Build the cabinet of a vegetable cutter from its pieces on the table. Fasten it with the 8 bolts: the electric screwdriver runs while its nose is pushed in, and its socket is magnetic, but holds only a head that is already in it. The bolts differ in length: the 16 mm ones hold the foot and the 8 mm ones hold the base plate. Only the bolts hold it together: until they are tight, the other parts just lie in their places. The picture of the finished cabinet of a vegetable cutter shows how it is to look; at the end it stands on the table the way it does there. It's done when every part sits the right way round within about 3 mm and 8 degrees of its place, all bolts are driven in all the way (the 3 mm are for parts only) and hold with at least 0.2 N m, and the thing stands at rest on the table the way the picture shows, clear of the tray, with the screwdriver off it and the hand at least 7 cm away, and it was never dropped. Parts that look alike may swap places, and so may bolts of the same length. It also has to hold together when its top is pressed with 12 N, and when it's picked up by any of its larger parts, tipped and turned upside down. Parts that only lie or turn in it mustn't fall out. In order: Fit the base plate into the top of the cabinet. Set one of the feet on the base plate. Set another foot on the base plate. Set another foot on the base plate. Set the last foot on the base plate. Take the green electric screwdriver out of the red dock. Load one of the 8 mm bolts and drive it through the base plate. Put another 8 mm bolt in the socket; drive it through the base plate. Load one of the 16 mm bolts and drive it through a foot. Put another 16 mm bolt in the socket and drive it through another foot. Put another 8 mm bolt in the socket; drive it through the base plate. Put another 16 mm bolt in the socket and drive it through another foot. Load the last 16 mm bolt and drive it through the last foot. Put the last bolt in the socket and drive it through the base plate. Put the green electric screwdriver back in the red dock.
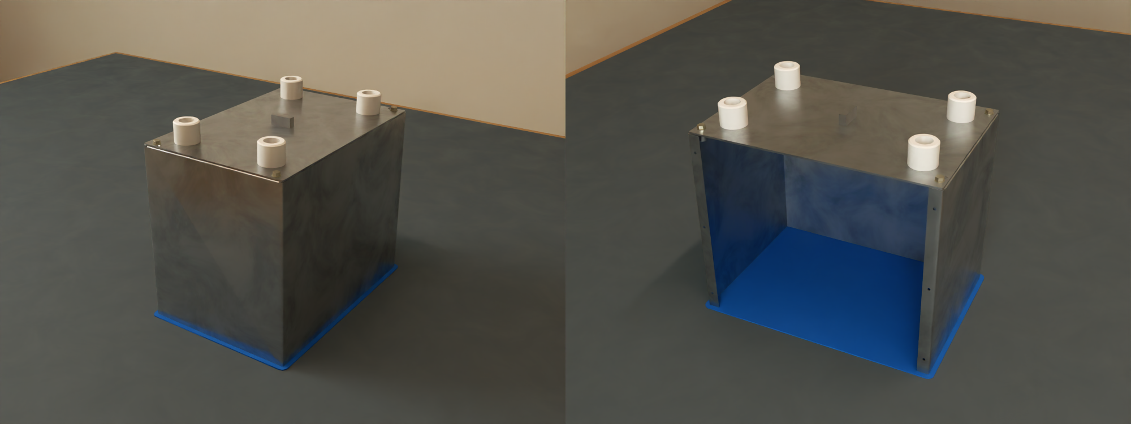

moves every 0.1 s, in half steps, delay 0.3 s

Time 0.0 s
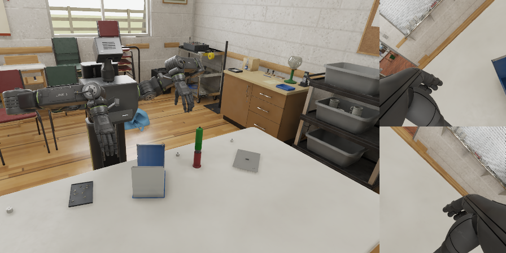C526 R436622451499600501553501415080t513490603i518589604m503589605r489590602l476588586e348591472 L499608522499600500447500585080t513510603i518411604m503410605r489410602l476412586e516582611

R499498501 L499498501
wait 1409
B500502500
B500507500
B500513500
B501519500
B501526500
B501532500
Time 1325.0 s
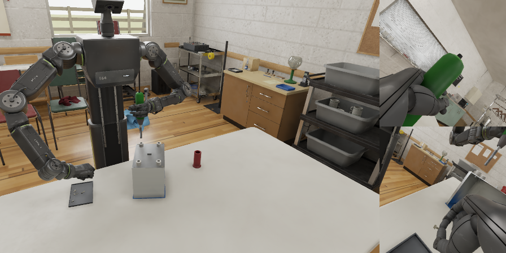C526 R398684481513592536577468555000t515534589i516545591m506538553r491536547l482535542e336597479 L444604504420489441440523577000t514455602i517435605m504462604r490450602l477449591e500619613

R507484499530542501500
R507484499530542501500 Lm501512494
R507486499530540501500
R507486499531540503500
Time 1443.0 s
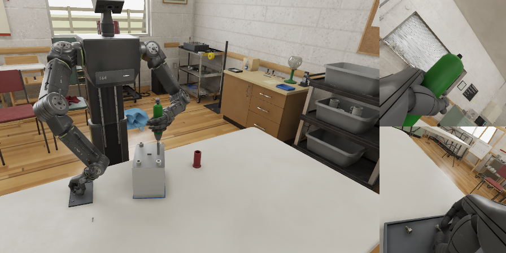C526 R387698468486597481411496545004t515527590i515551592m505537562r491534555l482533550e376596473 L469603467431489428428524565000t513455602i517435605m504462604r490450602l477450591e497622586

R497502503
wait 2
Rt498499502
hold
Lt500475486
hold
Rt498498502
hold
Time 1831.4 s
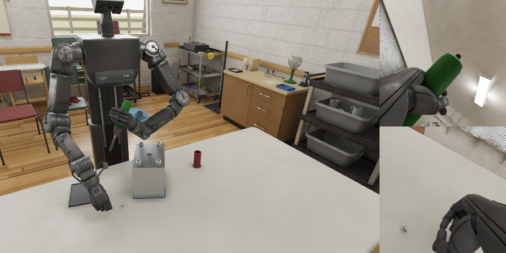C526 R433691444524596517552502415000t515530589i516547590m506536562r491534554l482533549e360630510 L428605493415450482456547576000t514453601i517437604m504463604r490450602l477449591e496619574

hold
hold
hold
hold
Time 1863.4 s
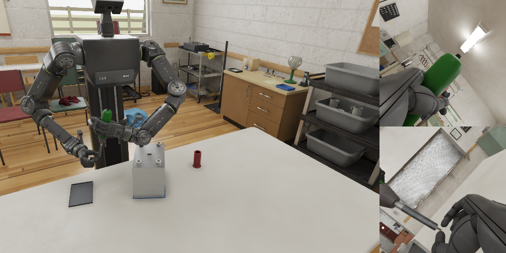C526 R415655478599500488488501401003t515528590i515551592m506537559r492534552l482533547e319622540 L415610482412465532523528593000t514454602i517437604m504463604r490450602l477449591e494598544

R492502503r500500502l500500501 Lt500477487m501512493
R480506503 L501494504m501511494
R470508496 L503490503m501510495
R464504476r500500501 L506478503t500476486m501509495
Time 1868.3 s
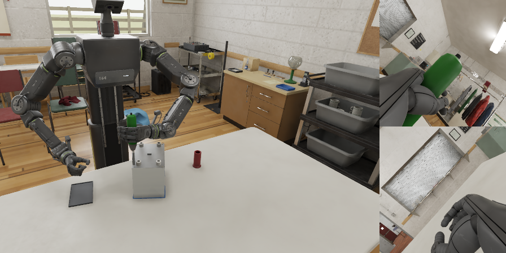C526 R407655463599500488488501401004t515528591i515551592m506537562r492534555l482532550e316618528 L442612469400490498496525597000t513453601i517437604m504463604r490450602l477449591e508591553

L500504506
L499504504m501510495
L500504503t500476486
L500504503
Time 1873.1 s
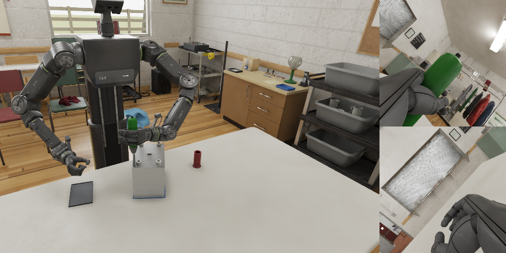C526 R407655463599500488488501401004t515528591i515551592m506537562r492534555l482532550e316618528 L442616469400491498496525597000t514453601i517437604m504463604r490450602l477449591e507592552

L500506503m501512493
Lm501511494
Lt500476486m501509496
hold
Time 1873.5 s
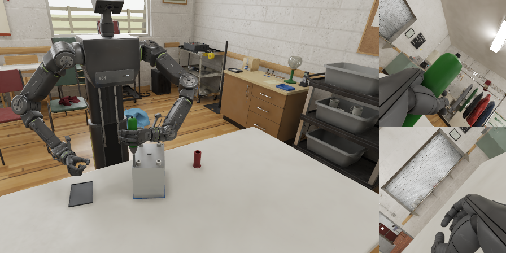C526 R407655463599500488488501401004t515528591i515551592m506537562r492534555l482532550e316618528 L442616469400491498496525597000t514454602i517437604m504464603r490450602l477449591e507592552

L501504504m501509495
Lm501512493
Lt500477487
Lm501511494
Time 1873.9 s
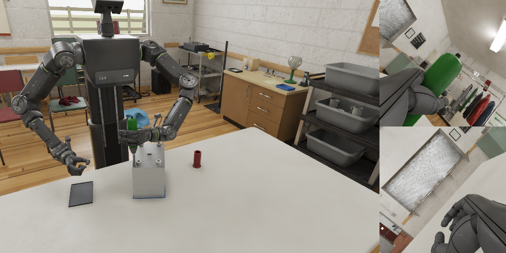C526 R407655463599500488488501401004t515528591i515551592m506537562r492534555l482532550e316618528 L442616469400491498496525597000t514453601i517437604m504463604r490450602l477449591e507592552

Lm501509496
L500504503
Lt500476486m501509495
Lm501511494
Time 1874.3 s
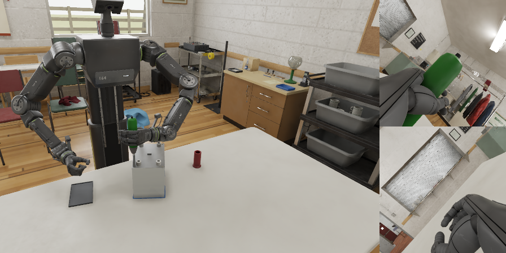C526 R407655463599500488488501401004t515528591i515551592m506537562r492534555l482532550e316618528 L442616469400491498496525597000t514454602i517437604m504463604r490450602l477449591e507592552

Lm502512493
Lm501510495
hold
hold
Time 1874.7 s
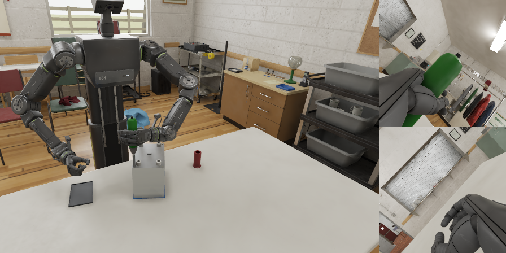C526 R407655463599500488488501401004t515528591i515551592m506537562r492534555l482532550e316618528 L442616469400491498496525597000t514454601i517437604m504463604r490450602l477449591e507592552

Lm501510494
hold
hold
Lm501511494
hold
Lm501510495
hold
hold
hold
Lm501511494
hold
hold
Lm501510495
hold
hold
Lm501511494
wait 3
Lm501510495
hold
Lm501510494
Lm501511494
Lm501512493
Lm501511494
Lm501510495
Lm501509495
Lm501510495
Lm501512493
hold
Lm501511494
Lm501509496
hold
Lm501510494
Lm502513492
hold
Lm501511494
Lm501509495
hold
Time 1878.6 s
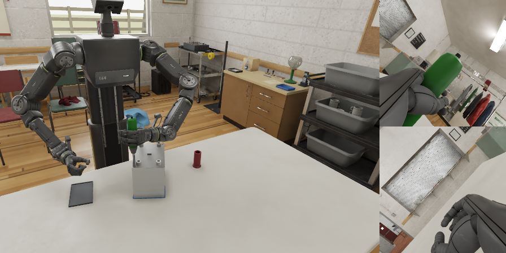C526 R407655463599500488488501401004t515528591i515551592m506537562r492534555l482532550e316618528 L442616469400491498496525597000t514453601i517437604m504463604r490450602l477449591e507592552

Lm501509496
Lm501510495
hold
Lt500477487
hold
hold
Lt500476486
Lm501510495
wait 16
L501502504
L503498503
L503492503
L503484503
L503476503500496500500
L506468506500492500500
L511464514500482500500
L524466524500472500500t500477487
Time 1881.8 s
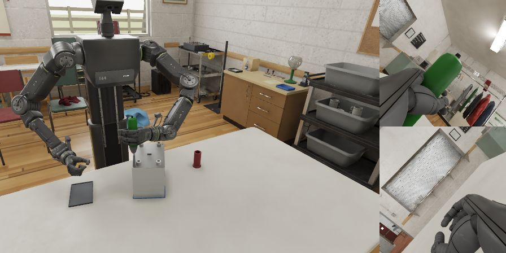C526 R407655463599500488488501401004t515528591i515551592m506537562r492534555l482532550e316618528 L443615469400491498496525597000t514453601i517437604m504463604r490450602l477449591e507592552

L541468538500460500500m501511494
R500498503 L558470549499454499500
L578474566500452500500e535538633
L594478576499452499500t500476486m501510494
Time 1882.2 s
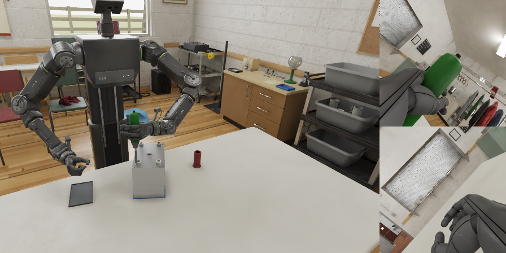C526 R407655463599500488488501401004t515528591i515551592m506537562r492534555l482532550e316618529 L445610471401490487485525596000t514453601i517437604m504463604r490450602l477449591e511592558

L605484584500452500500
L611488587500454500500e515510641
L614490587499456501500m501511494
L614492584499456501500
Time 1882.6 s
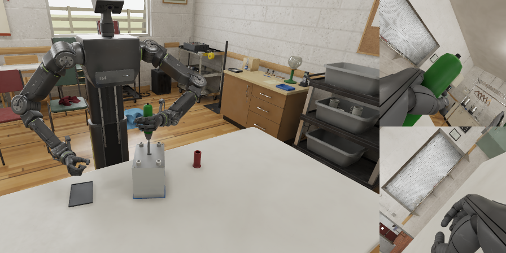C526 R407655463599500488488501401004t515528591i515551592m506537562r492534555l482532550e316618528 L456606478407491464462524589000t514454602i517437604m504463604r490450602l477449591e518598578

L614494584499458501500
L614498587500458500500m501509495e509450599
L615504585500458500500
L615508582499456499500m501510495
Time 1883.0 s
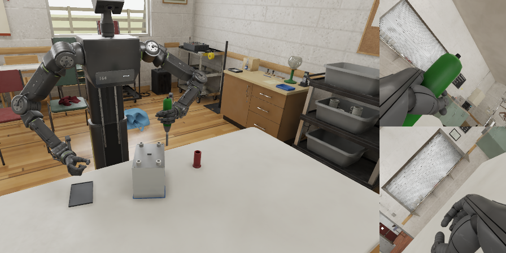C526 R407655463599500488488501401004t515528591i515551592m506537562r492534555l482532550e316618528 L475605491420491441440524577000t514453601i517437604m504464603r490450602l477449591e520598602

L612518580497454500500m501511494
L608528578497452500500
L597542573499450501500m501510495
L584552566500450500500m501509495
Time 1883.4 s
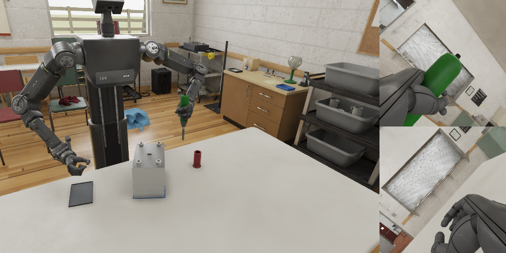C526 R407655463599500488488501401004t515528591i515551592m506537562r492534555l482532550e316618528 L497606506439491421422524558000t514453601i517437604m504464603r490450602l477449591e521589618

L567564555500450500500
L553574543500452500500t500477487m501510495
L536576529500460500500m501511494
L520570520500468500500
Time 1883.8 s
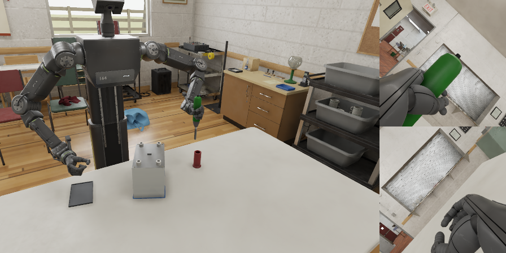C526 R407655463599500488488501401004t515528591i515551592m506537562r492534555l482532550e316618528 L514612517462490408409524534000t514453601i517437604m504463604r490450602l477448591e520585625

L509550511500480500500m501510495e489536483
L501532504t500476486m501509495
hold
Lm501510495
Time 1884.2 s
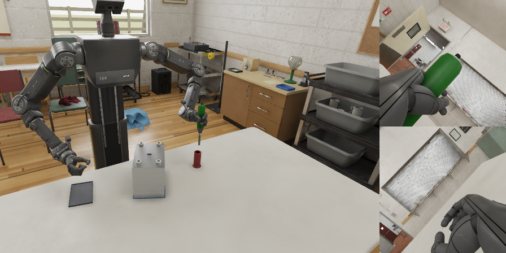C526 R407655463599500488488501401004t515528591i515551592m506537562r492534555l482532550e316618528 L521624522483490402404524514000t514454602i517437604m504464603r490450602l477448591e517592625

Lm501511494
L499498501503498500500
Lm501510495
hold
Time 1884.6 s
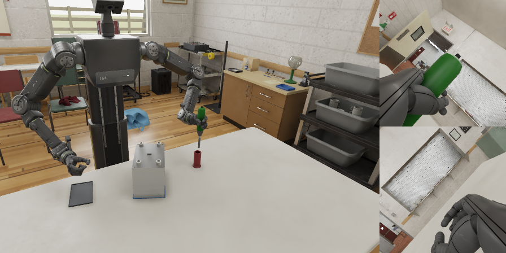C526 R407655463599500488488501401004t515528591i515551592m506537562r492534555l482532550e316618528 L521627522486490402404524511000t514453601i517437604m504463604r490450602l477448591e517594623

Lm501509495
Lt500477487
Lm501511494
Lm501512494
Lm501510495
Lt500476486m501509495
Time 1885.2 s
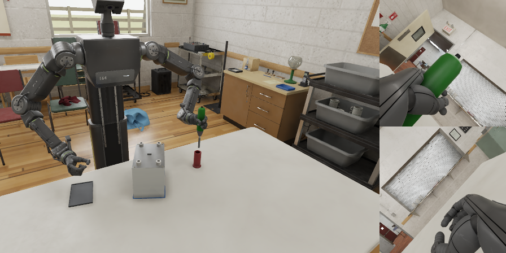C526 R407655463599500488488501401004t515528591i515551592m506537562r492534555l482532550e316618528 L522628522487490401403524511000t514454602i517437604m504463604r490450602l477448591e517594623

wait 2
Lm501511494
hold
Lm501510495
Lm501509496
hold
Lt500477487m501510495
Lm501511494
hold
Lm501510494
Lt500476486m501510495
hold
L496502501
L494508503m501511494
L493524501t500477487
L493540501
L493556501m501510495
L493564501
L494568503t500476486
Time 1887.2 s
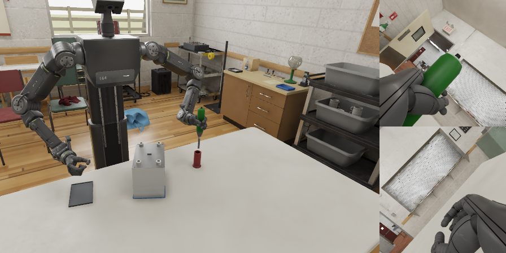C526 R407655463599500488488501401004t515528591i515551592m506537562r492534555l482532550e316618528 L521629522487490401403524511000t514453601i517437604m504463604r490450602l477448591e516595623

L496568501m501510494
L497562503
L497554500m501511494
L499542501m501511494
